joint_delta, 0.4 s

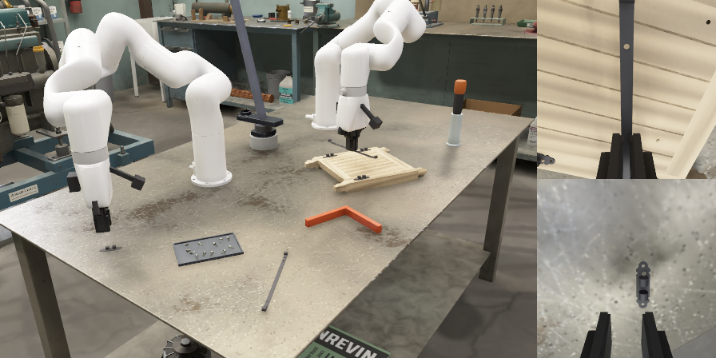R joints 22 -56 -95 129 -65 66 -85, 140 -762 73, 0 0 -100, 77 -64 0, 22. L joints 159 -51 -99 119 -58 66 -108, 379 -34 96, 0 1 -100, -27 -96 -1, 5. Camera 1088 -1303 596, -58 71 -39, 78 62 -3

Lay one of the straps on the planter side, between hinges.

R500500500500500500499500 L567468480463473511402495
